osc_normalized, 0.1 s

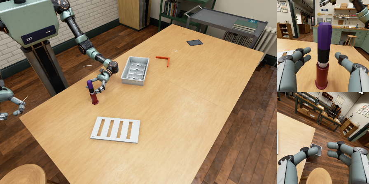R 701 -400 364, 92 -14 -36, 6 -87 49, 20, tips 0 -19 129, 12 18 131, -12 18 131. L 595 17 131, 15 -98 -10, -99 -15 0, 64, tips 0 41 146, 12 -40 147, -12 -40 147. Base. Camera 1317 -348 877, -45 52 -72, 76 65 -1

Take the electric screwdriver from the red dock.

[0.000, 0.000, 0.000, 0.000, 0.000, 0.000, 0.69, 0.000, 0.000, 0.000, 0.000, 0.000, 0.000, 0.000, 0.000, 0.000, -0.004, 0.008, 0.000, 0.000, 0.000, 0.000, -0.01, 0.000, 0.000, 0.000, 0.000, 0.000, 0.000, 0.000, 0.000, 0.000, 0.000, 0.000, 0.000]
